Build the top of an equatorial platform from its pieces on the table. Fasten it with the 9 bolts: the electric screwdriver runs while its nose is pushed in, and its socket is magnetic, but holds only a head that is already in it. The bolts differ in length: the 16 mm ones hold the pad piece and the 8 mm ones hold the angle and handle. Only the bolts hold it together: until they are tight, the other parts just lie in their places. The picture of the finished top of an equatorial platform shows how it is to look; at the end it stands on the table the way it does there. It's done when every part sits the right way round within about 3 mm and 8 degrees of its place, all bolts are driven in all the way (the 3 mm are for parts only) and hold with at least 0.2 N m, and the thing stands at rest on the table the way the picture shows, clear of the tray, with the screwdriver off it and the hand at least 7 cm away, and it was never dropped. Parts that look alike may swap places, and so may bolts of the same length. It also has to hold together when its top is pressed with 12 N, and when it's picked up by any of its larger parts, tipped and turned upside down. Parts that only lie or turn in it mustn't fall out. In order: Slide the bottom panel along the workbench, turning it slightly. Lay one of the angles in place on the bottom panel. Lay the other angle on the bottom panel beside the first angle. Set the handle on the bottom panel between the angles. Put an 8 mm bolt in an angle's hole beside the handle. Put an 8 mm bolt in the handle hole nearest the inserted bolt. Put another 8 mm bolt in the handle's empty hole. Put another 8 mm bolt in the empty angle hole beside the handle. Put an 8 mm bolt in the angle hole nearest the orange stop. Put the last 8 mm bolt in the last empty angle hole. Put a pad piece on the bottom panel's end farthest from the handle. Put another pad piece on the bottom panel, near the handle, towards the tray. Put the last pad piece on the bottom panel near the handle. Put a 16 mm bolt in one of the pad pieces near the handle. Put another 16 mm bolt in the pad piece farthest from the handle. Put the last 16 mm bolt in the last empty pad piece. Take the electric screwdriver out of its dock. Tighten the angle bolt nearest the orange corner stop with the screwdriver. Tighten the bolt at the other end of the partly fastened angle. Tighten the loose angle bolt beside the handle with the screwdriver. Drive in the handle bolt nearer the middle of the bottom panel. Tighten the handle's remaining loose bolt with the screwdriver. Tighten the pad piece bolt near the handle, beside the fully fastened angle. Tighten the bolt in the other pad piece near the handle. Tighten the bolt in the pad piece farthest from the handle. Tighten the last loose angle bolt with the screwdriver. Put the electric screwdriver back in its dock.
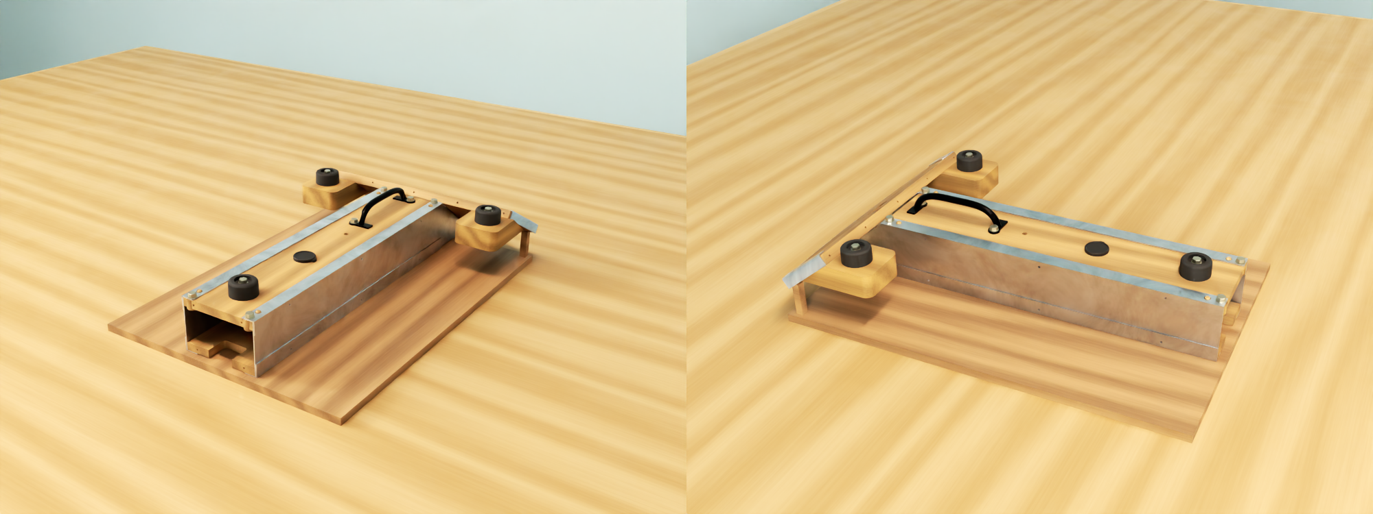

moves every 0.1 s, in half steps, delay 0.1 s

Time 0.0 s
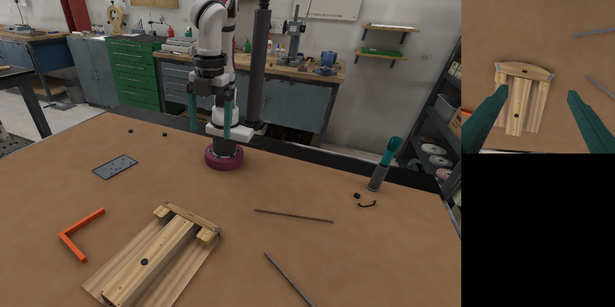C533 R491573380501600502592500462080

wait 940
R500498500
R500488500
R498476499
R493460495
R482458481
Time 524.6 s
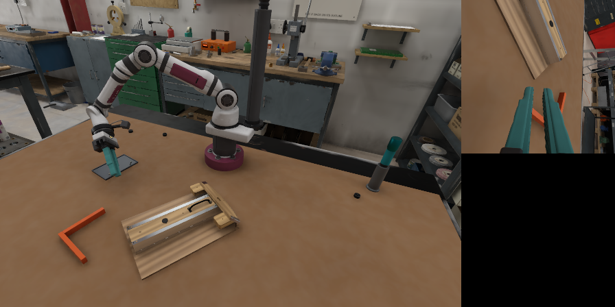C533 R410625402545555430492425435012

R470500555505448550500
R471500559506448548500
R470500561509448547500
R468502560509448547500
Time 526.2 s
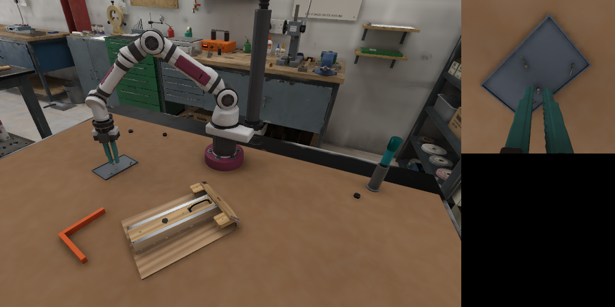C533 R392642442502600498599498513012

R502518501
hold
hold
hold
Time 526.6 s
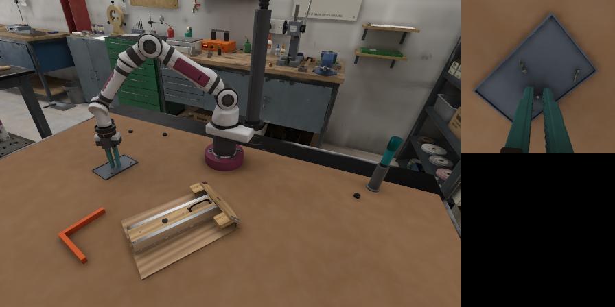C533 R392648442501600499599500515012

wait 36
R500502500
R501504498
R501508498500498500500
R500510500
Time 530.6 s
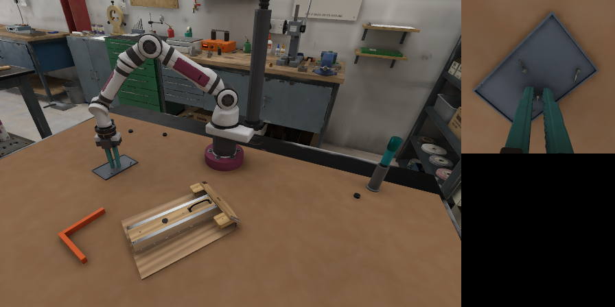C533 R392649442500600499599500515012

hold
hold
R500502500
R500502500500500500495
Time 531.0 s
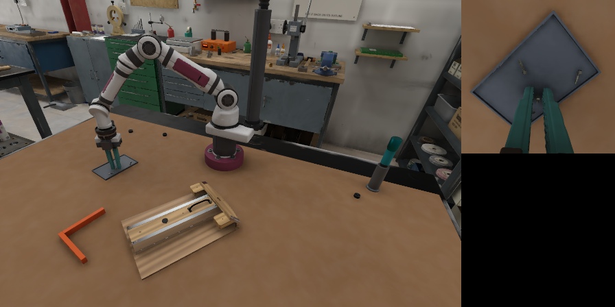C533 R392650442500600499599500515012

hold
hold
hold
R500500500500500500497
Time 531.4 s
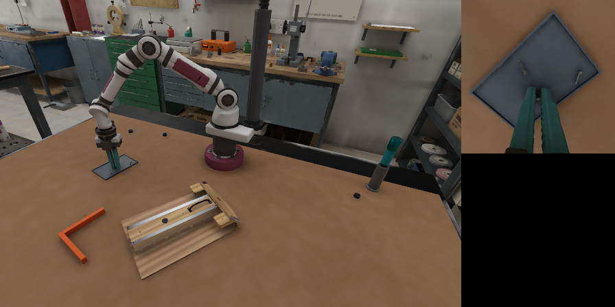C533 R392650442500600499599500515006

hold
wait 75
R500496500
R500488500
R500476500
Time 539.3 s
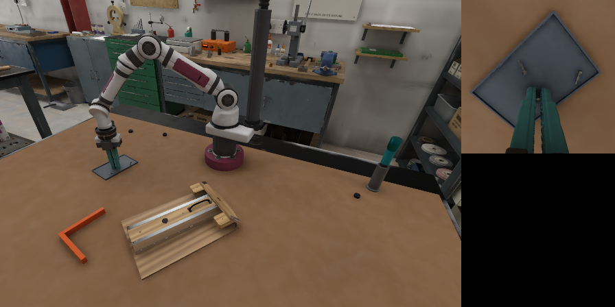C533 R392650442500600499599500515006

R501458498501498503500
R502440494504494506500
R507424483510486513500
R514424467516478518500
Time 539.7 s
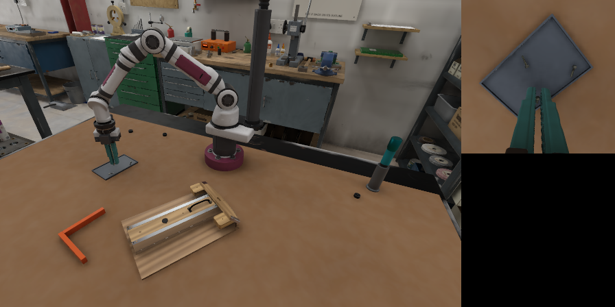C533 R392641441498600500598502517006

R527444440522472525500
R538466420523468527500
R542476416523466527500
R541482417523466527500
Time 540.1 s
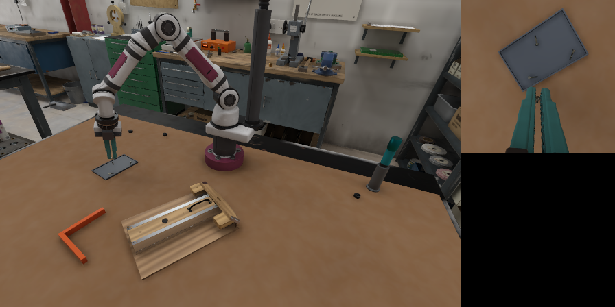C533 R397630431480597513592514536006

R544490416523466529500
R545498413523466529500
R548500407524466530500
R549502404524466530500
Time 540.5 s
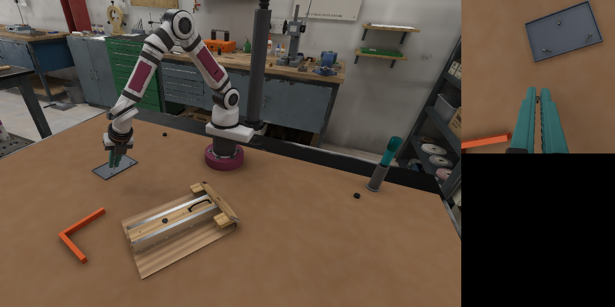C533 R406627414456587521576524561006

R551500404524464530500
R552500407524464530500
R554500408526464531500
R557500405526464531500
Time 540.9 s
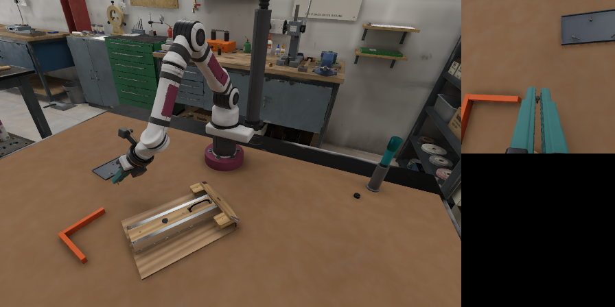C533 R416627395432571521552525582006

R556498402525462532500
R555496400525462532500
R555496400525462532500
R554498401526464531500
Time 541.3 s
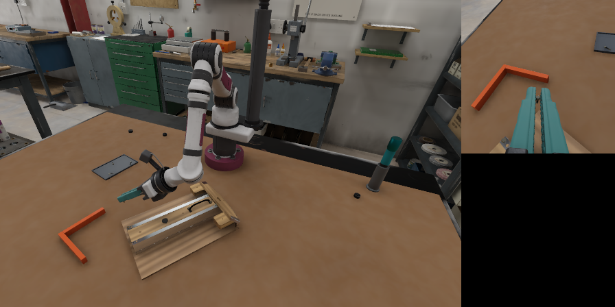C533 R427626375414549512523517596006

R555500406523466527500
R552506413519472523500
R540518435513480516500
R524528458507490509500
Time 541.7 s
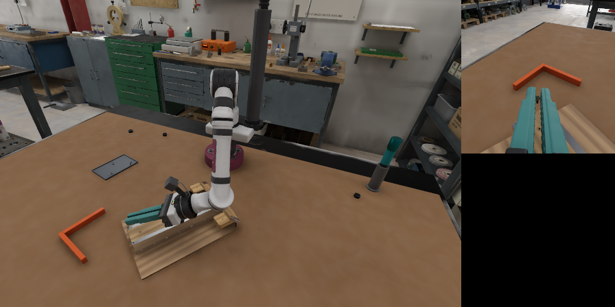C533 R439626356405530498499503600006

R506532481503496503500
R494530493502498501500
R491522501
R493516501
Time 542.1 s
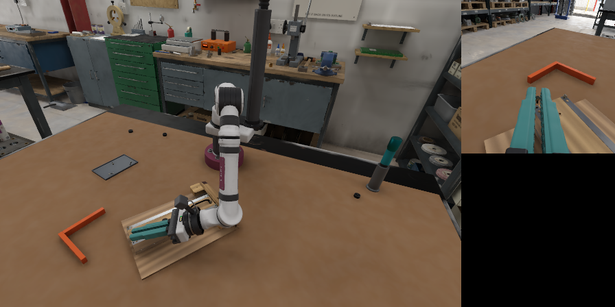C533 R441632350404526494494499600006

R494512500
R494510500
hold
hold
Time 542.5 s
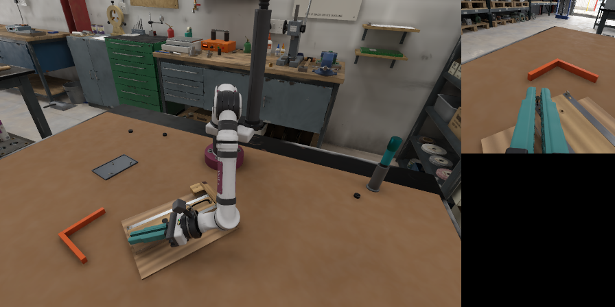C533 R440634350404526494494499600006

hold
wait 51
R500504500
R500508500
hold
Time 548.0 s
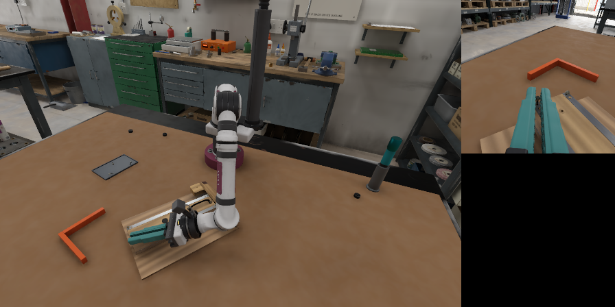C533 R440635350404526494494499600006

R499502502
hold
R500500500
hold
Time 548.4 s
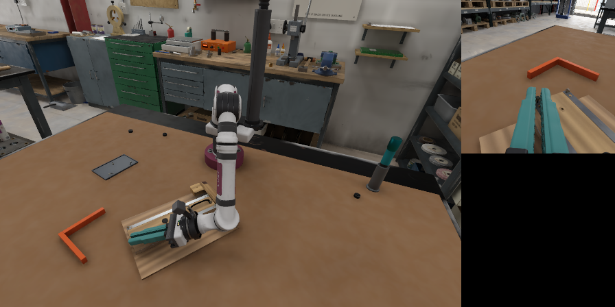C533 R440636350404526494494499600006

hold
hold
hold
R500502500
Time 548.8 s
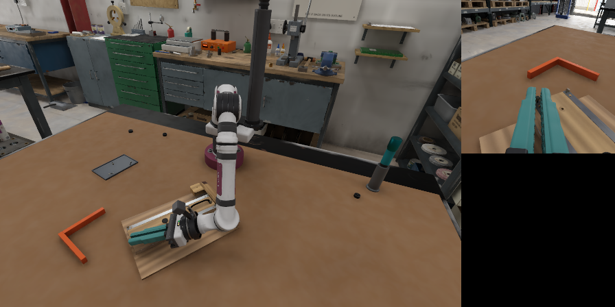C533 R440636350404526494494499600006

R500504500
R498506499
hold
hold
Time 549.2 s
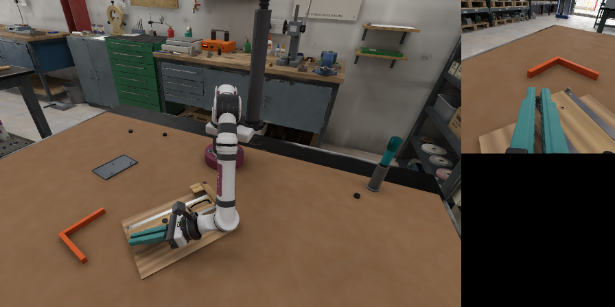C533 R440636350404526494494499600006

hold
hold
hold
hold
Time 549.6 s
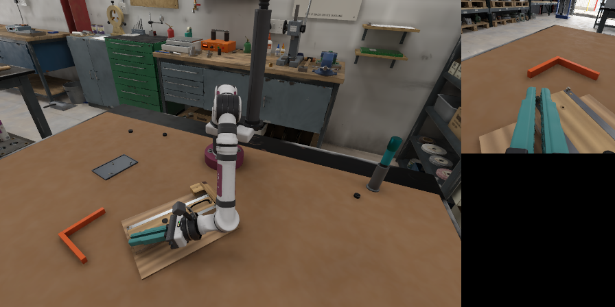C533 R440636350404526494494499600006

hold
hold
hold
hold
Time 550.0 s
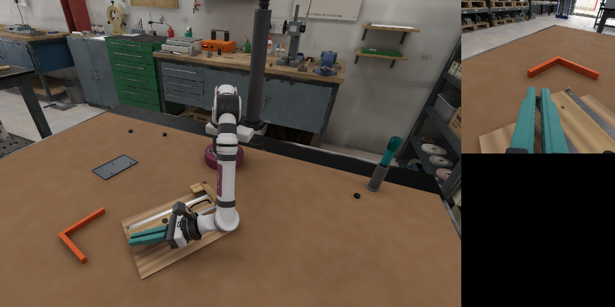C533 R440636350404526494494499600006

hold
hold
hold
hold
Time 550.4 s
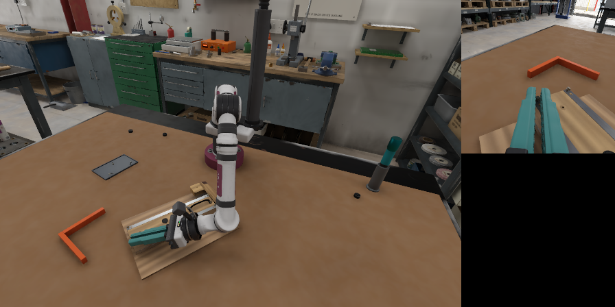C533 R440636350404526494494499600006

hold
hold
hold
hold
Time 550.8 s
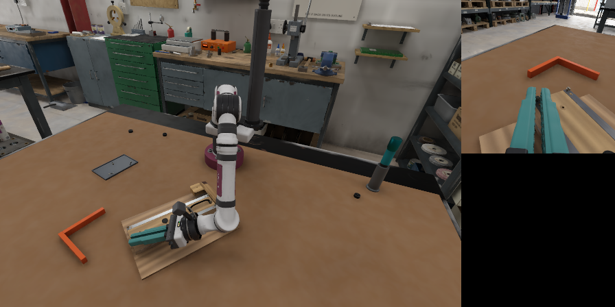C533 R440636350404526494494499600006

hold
hold
hold
hold
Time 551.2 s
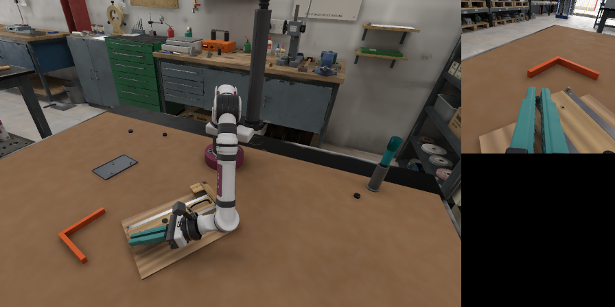C533 R440636350404526494494499600006

hold
hold
hold
hold
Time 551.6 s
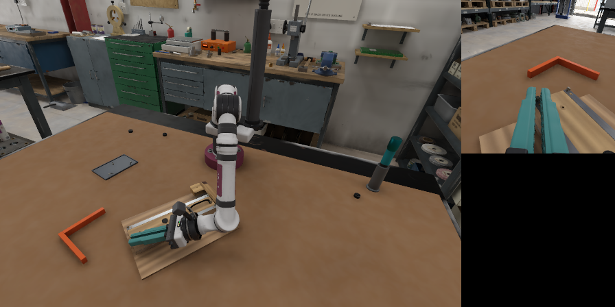C533 R440636350404526494494499600006

hold
hold
hold
hold
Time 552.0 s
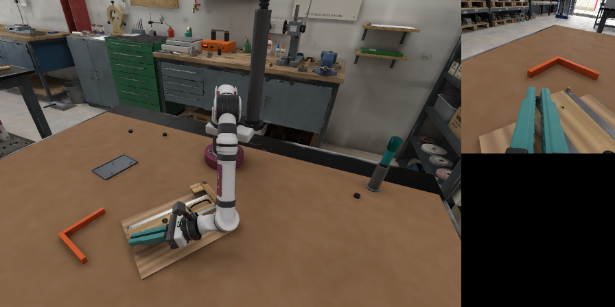C533 R440636350404526494494499600006

hold
hold
hold
hold
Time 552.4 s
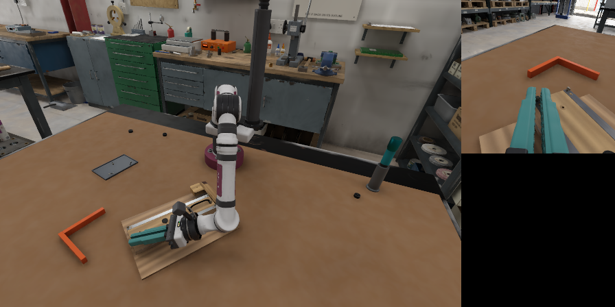C533 R440636350404526494494499600006

hold
hold
hold
R498502499500500500504
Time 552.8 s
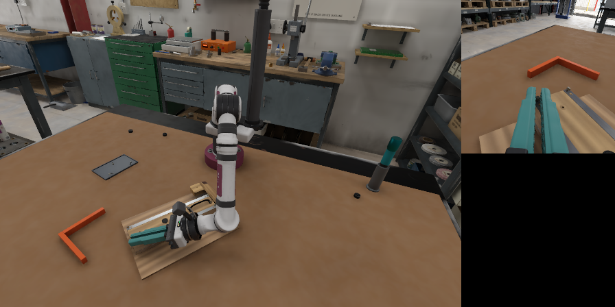C533 R440636350404526494494499600006

hold
hold
hold
hold
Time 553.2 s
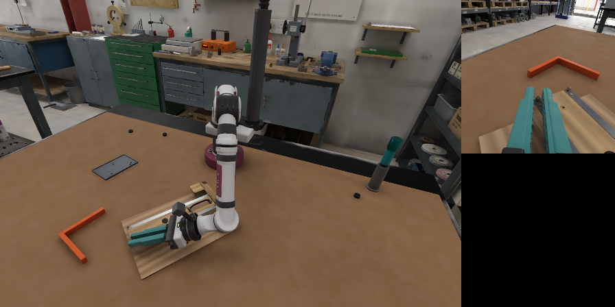C533 R440637350404526494494499600010

hold
R502498501
R504490500
R506480500500500500521
R504466506498500499500
R497456516494504500500
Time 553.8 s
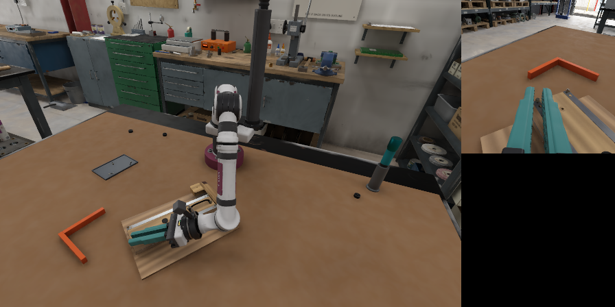C533 R440635350404526494494499600010

R480464548486510498500
R460480581477518497500
R447490599464528498500
R445494605453538498500
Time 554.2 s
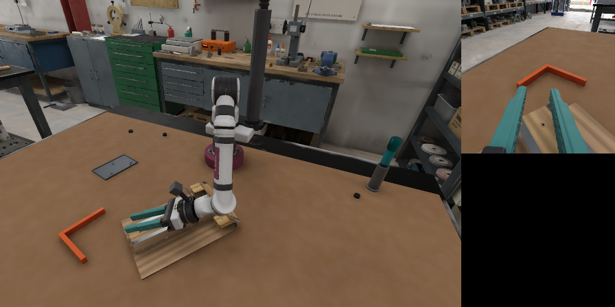C533 R436628359404527497499509600031

R447496606448544500500
R451498605445546501500
R454500600445548503500
R455502596444548505500
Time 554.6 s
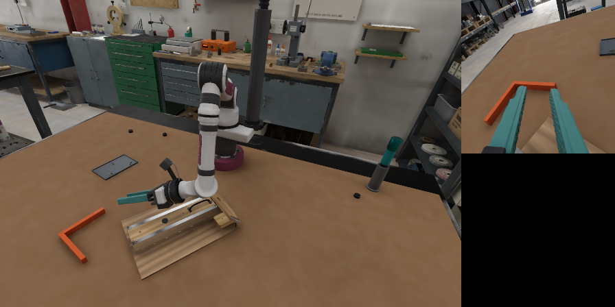C533 R426627380405530513525543587031

R459502598445548507500
R461500603446550510500
R460498605447550512500
R460498605448550515500
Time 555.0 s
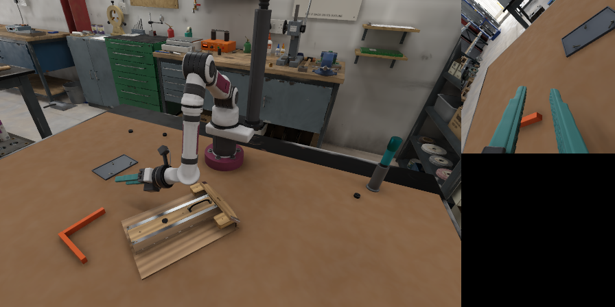C533 R418628397410534528544570556031

R462498606449550518500
R467500603451552518500
R472500603452552521500
R476500603453552524500
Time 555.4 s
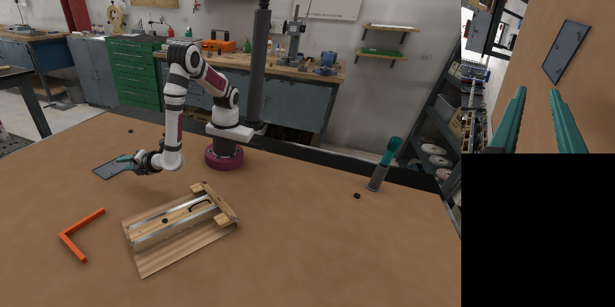C533 R410627417419539544548587510031

R481498603455552525500
R483498601457552525500
R485500602458554528500
R487500603459554531500
